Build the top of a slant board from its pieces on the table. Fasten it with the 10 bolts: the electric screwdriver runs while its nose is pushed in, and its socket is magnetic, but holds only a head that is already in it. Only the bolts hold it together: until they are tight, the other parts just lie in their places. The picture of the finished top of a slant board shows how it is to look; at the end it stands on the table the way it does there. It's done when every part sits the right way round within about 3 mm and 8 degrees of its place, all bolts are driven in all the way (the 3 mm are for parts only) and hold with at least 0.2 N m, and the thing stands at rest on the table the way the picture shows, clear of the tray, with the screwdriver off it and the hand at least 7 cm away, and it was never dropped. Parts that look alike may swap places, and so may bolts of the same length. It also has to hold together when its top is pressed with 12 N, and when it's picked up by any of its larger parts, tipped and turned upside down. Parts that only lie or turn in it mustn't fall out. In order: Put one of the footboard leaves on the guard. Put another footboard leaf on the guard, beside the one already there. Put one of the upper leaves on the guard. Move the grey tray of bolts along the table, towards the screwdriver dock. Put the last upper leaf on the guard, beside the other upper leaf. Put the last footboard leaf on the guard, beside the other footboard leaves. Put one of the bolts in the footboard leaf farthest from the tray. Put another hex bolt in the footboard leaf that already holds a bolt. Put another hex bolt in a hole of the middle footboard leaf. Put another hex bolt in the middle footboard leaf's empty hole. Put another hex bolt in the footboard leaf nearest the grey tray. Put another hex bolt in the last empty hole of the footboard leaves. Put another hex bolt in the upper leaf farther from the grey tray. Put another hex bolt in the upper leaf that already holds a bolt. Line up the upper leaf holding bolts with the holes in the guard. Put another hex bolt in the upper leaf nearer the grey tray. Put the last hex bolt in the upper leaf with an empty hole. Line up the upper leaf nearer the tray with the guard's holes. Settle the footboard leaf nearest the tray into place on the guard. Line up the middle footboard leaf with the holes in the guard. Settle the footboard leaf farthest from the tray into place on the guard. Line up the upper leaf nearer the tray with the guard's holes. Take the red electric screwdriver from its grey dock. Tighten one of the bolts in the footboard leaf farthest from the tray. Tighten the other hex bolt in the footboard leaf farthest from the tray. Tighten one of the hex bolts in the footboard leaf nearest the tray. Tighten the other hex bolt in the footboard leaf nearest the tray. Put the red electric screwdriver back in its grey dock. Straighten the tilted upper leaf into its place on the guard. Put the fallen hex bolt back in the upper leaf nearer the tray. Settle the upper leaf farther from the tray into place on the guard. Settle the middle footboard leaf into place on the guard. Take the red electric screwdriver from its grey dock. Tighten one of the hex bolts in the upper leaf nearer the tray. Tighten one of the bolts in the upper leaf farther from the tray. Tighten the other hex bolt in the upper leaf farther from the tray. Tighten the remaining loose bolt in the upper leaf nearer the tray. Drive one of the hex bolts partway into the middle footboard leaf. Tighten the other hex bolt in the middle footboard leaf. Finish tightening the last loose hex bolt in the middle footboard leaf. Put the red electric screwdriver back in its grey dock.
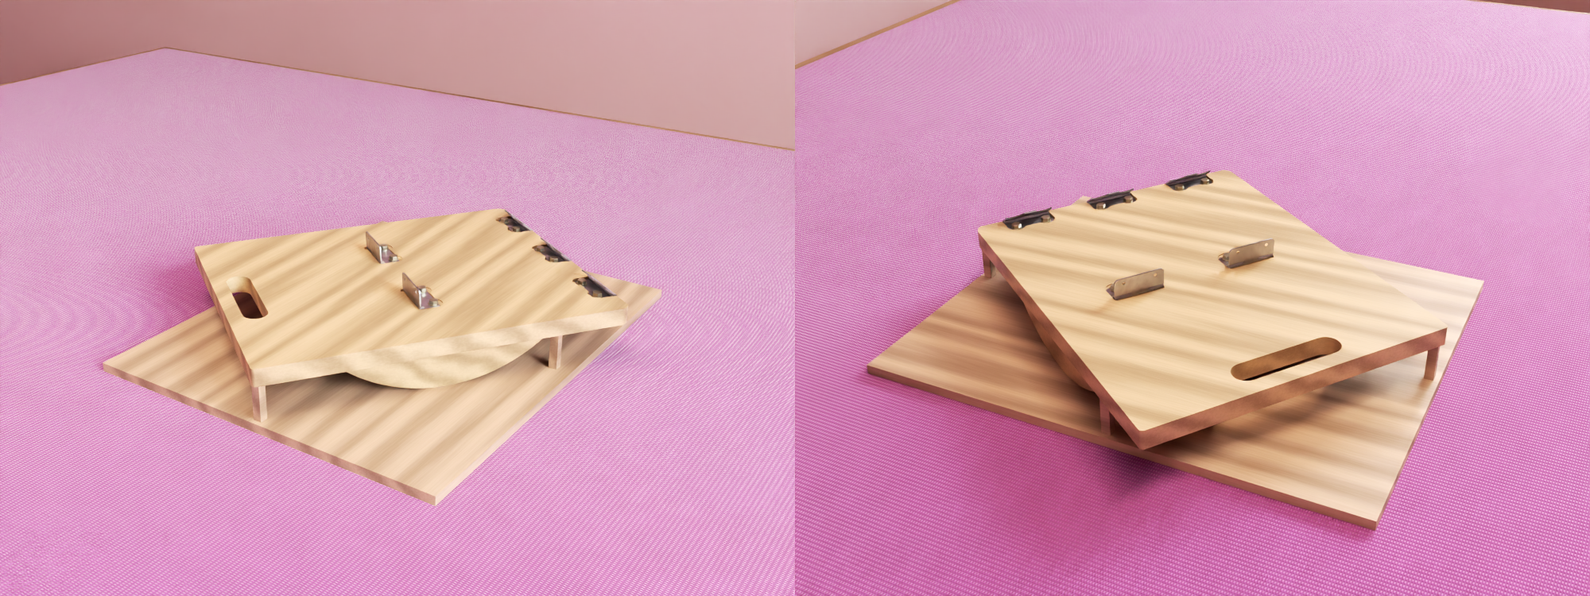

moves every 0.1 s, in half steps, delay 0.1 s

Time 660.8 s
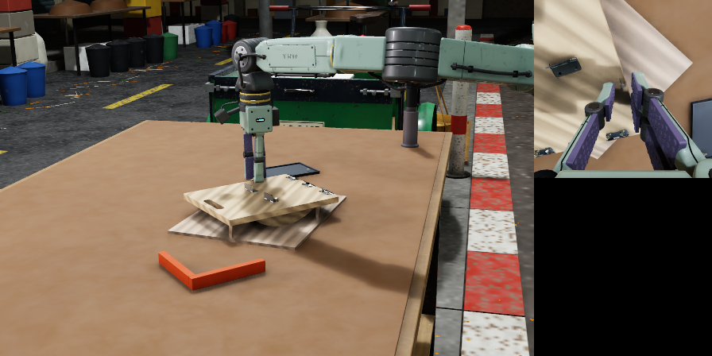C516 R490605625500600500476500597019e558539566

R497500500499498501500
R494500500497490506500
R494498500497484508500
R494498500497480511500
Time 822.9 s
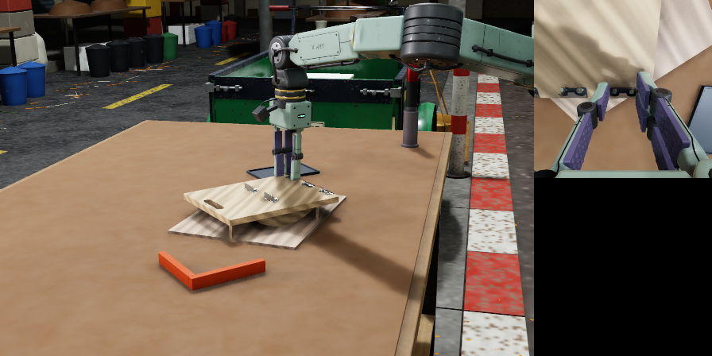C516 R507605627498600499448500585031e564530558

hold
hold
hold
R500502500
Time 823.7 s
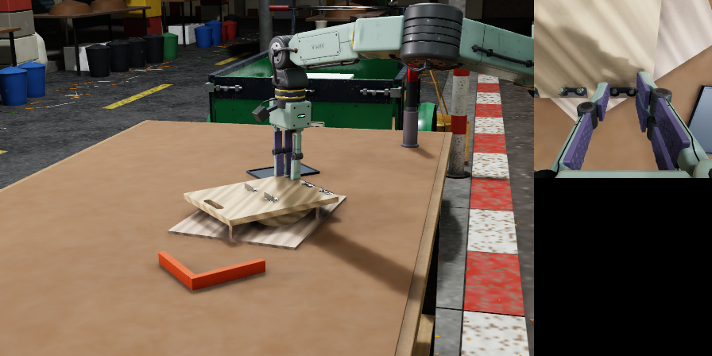C516 R507604627498600499448500585031e564530558

hold
hold
hold
hold
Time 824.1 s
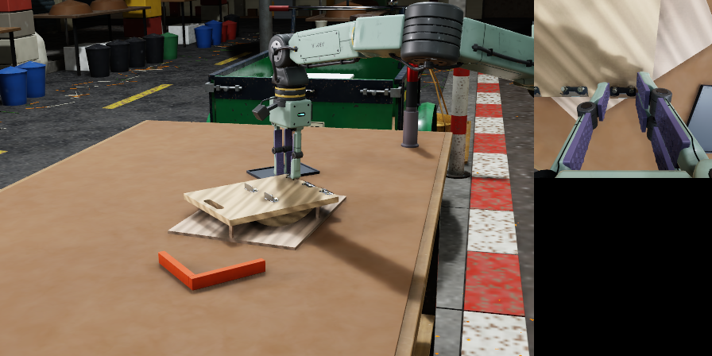C516 R507604627498600499448500585031e564529558

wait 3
R500500500501500499500
R499500499503500497500
R499500499504500496500
hold
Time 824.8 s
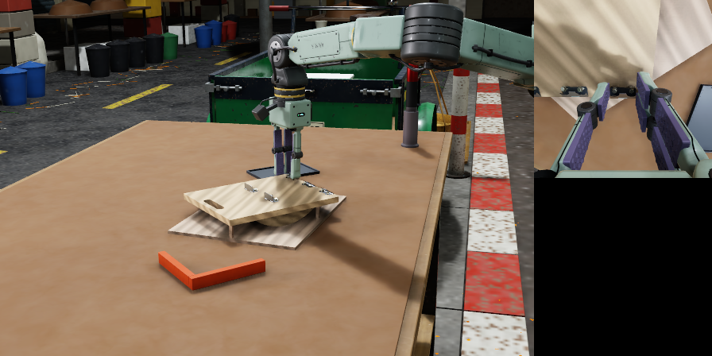C516 R507604627499600500448500585031e564530558

hold
hold
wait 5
R500500500497500500500
R500500500496500499500
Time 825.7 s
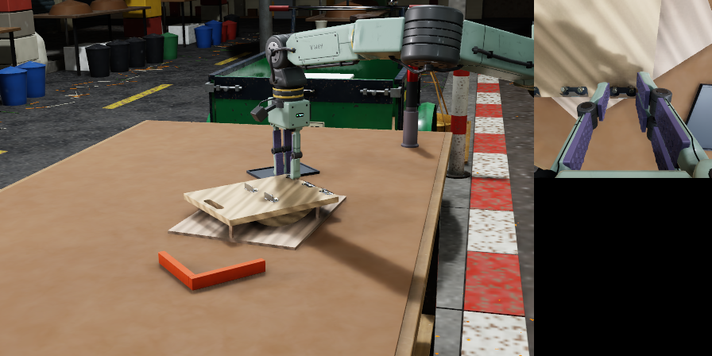C516 R507604627500600501448500586031e564530557

hold
hold
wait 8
R501500501501500499500
hold
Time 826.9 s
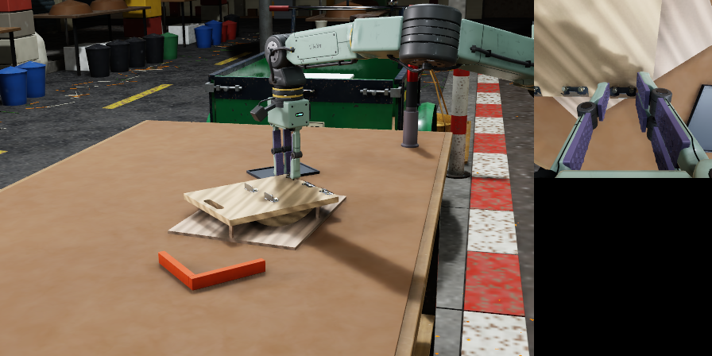C516 R507604627501600499448501585031e564530558

hold
hold
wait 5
R500500500501500501500
R500500500503500503500
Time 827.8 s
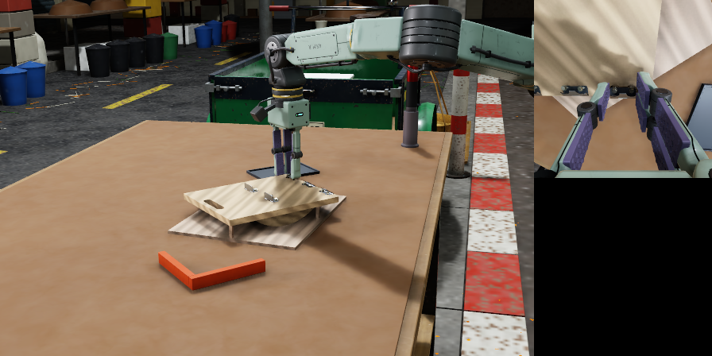C516 R507604627502600500448501586031e564530558

hold
hold
hold
hold
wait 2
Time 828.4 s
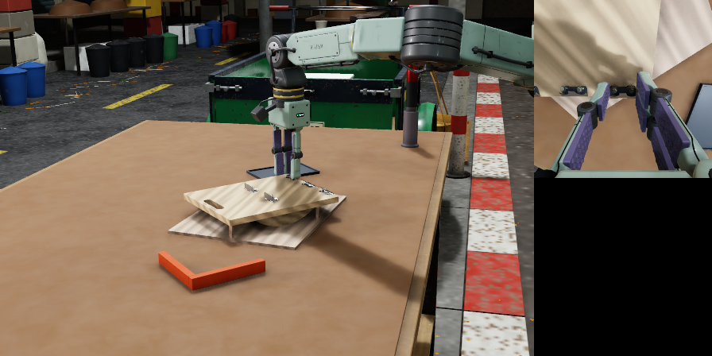C516 R507604627500600501448499586031e564530557

hold
hold
R499502499
R499506499
R500510500
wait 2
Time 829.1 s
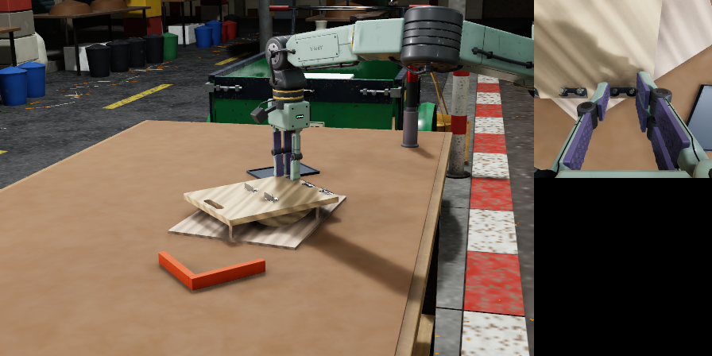C516 R507605627500600501448500586031e564531557

hold
hold
hold
hold
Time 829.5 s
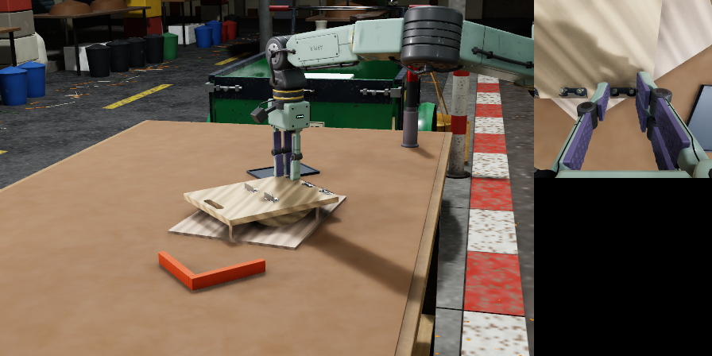C516 R507605627500600501448500586031e564531557

hold
hold
R500504500
R500502500
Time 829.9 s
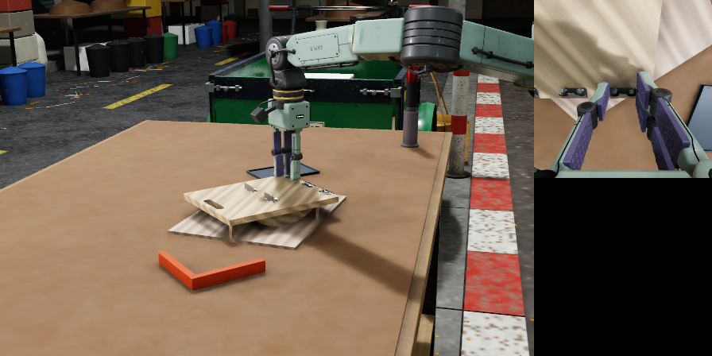C516 R507605627500600501448500586031e564531557

R500500500
R501496501
hold
hold
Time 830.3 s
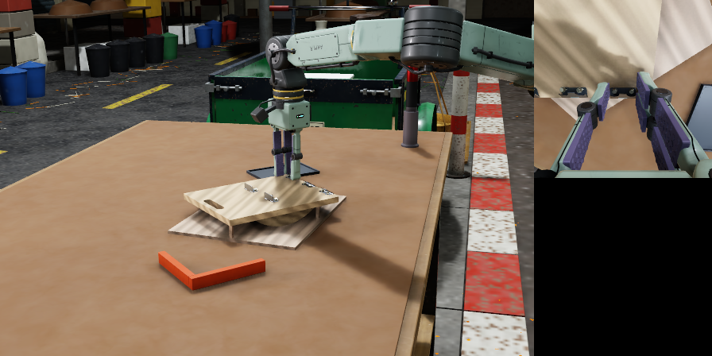C516 R507604627500600501448499586031e564531557

hold
hold
hold
hold
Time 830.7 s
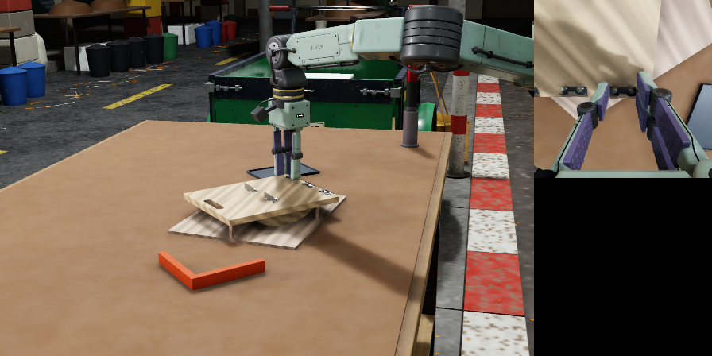C516 R507604627500600501448499586031e564530557

hold
hold
hold
R499498499
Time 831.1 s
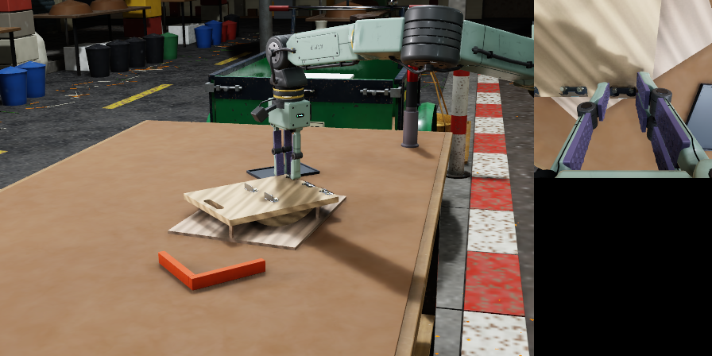C516 R507604627500600501448499586031e564530557

hold
hold
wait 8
R500498500499500499500
hold
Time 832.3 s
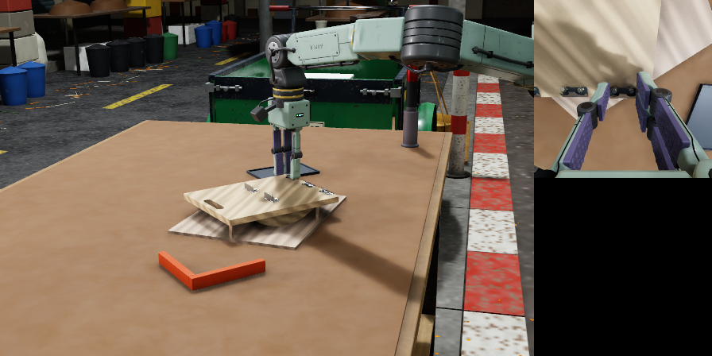C516 R507604627501600501448500586031e564530557

R499500501499500499500
hold
R500500500
hold
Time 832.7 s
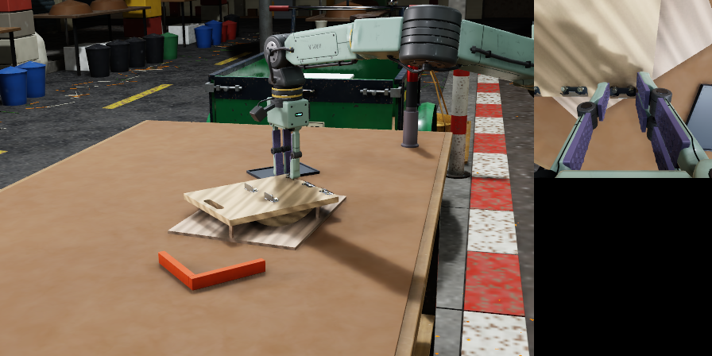C516 R507604627502600500448501586031e564530558

hold
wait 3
R501500501503500500500
R503500500
R501500499503500500500
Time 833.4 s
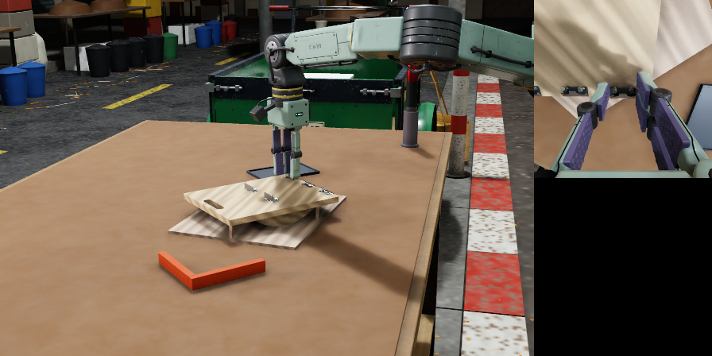C516 R507604627501600501448500586031e564530558

hold
hold
hold
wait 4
R500500500499500501500
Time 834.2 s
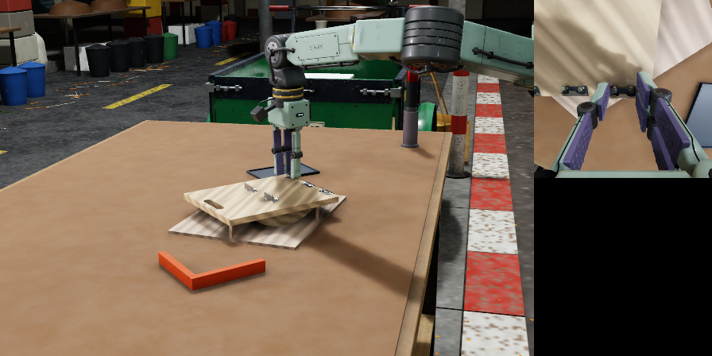C516 R507604627501600502448499586031e565531557

R501500501496500504500
R501500501496500504500
hold
hold
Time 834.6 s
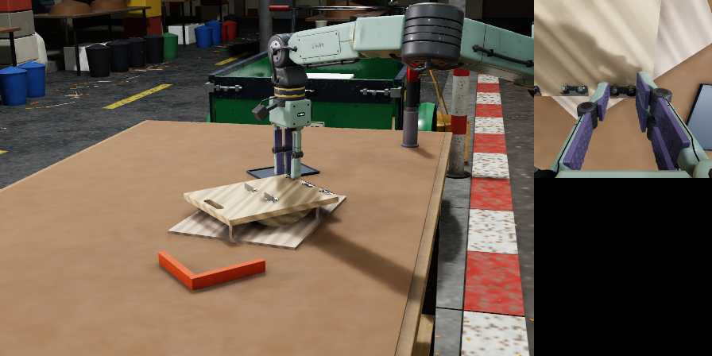C516 R508604627499600500448500585031e565530557

hold
hold
hold
hold
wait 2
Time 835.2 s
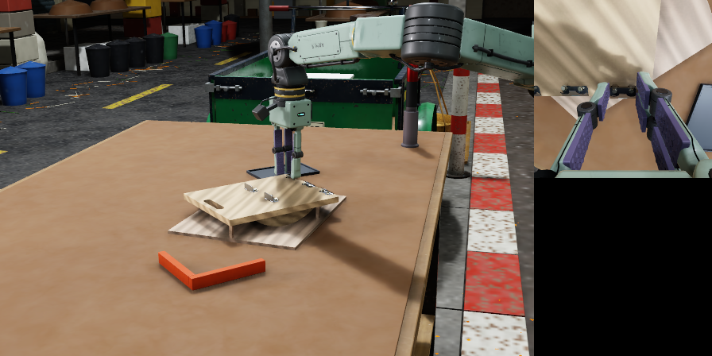C516 R508604627499600500448500585031e565530557

R500500500501500501500
R500500500504500501500
R500500500504500501500
hold
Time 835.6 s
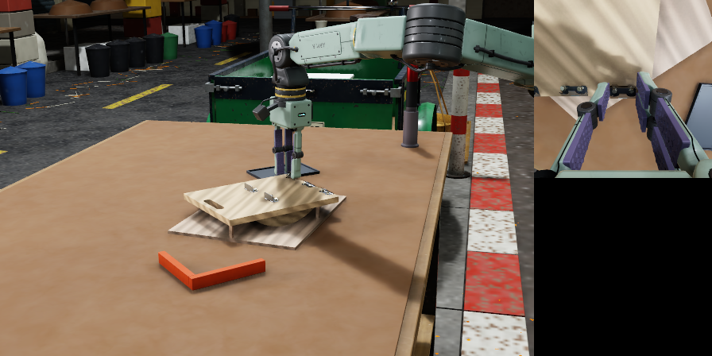C516 R508604627498600501448498585031e565530557

hold
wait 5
R500500500499500499500
R500498500496500496500
R500498500496500496500
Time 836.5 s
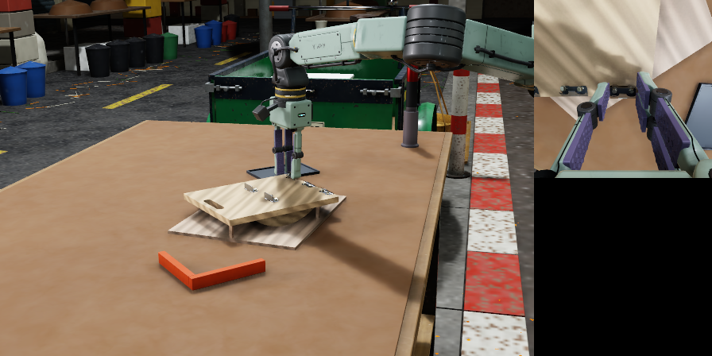C516 R508604627499600501448498585031e565530556

hold
hold
hold
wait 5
R500500500501500501500
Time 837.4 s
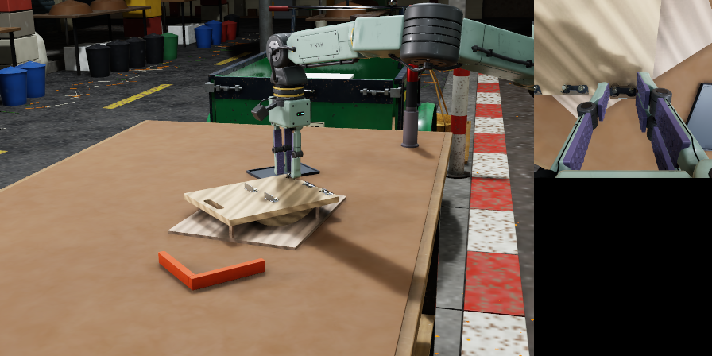C516 R508603627500600500448500585031e564530558

R500500500503500503500
R500500500503500503500
hold
hold
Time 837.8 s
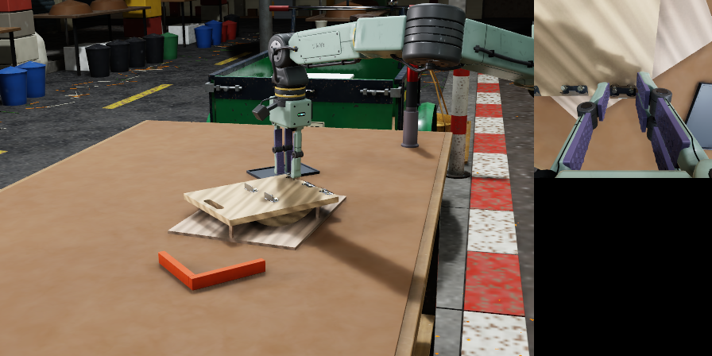C516 R508603627499600501448498586031e565530557

hold
R500500500
hold
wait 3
R500500500499500499500
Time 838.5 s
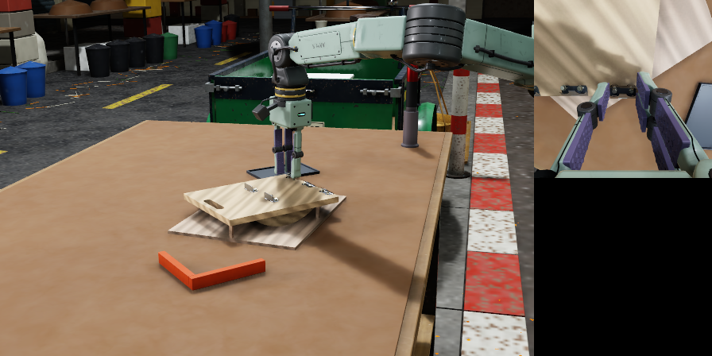C516 R508603627499600501448498586031e565530557

R500498500497500497500
R499498501497500497500
hold
R500500500
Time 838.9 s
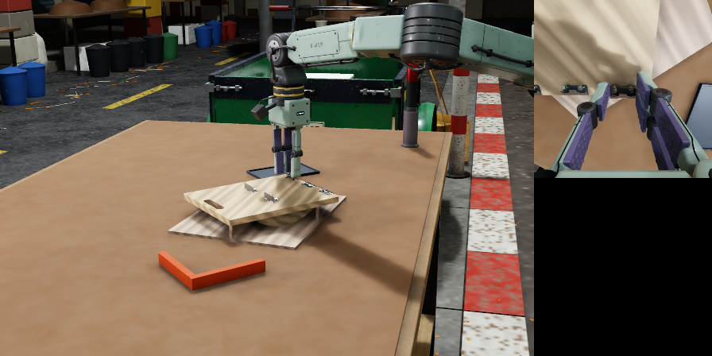C516 R507603627500600500448500585031e564530558

hold
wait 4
R500506500
R500512500
R500510500
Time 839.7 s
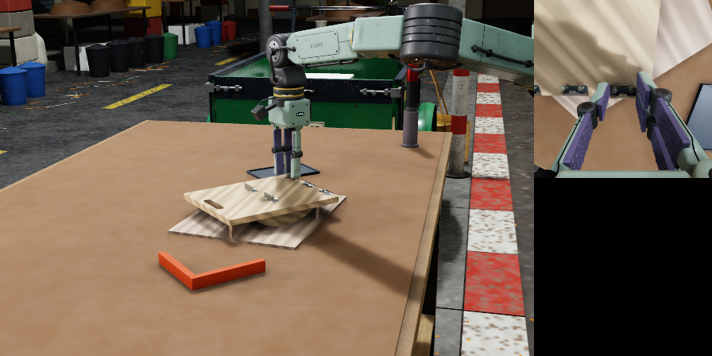C516 R507604627500600500448501585031e564530558

R500504500
hold
hold
hold
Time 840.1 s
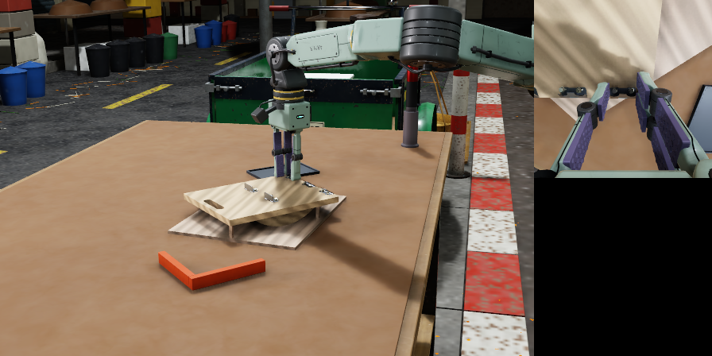C516 R507605627500600500448500585031e564530558

hold
hold
hold
hold
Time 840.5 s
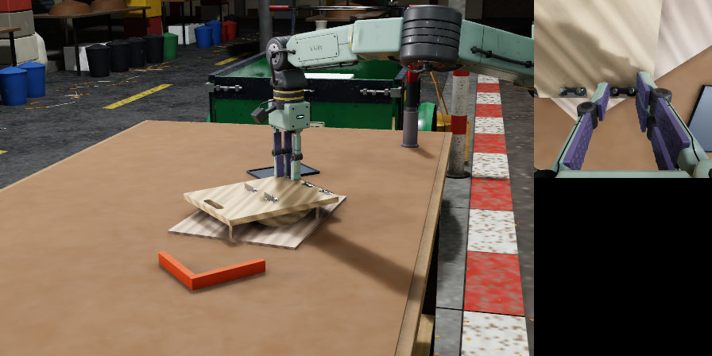C516 R507605627500600500448500585031e564530558

hold
hold
hold
hold
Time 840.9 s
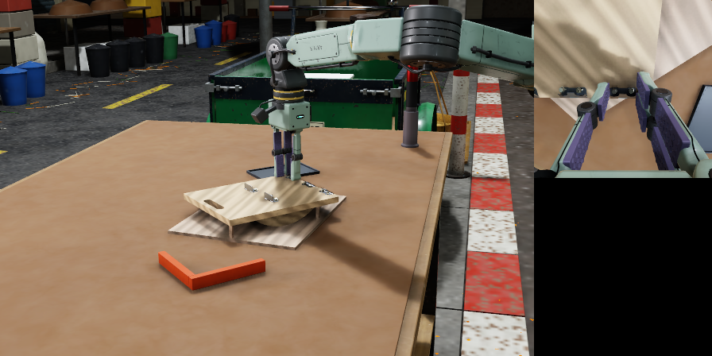C516 R507605627500600500448500585031e564530558

hold
hold
hold
hold
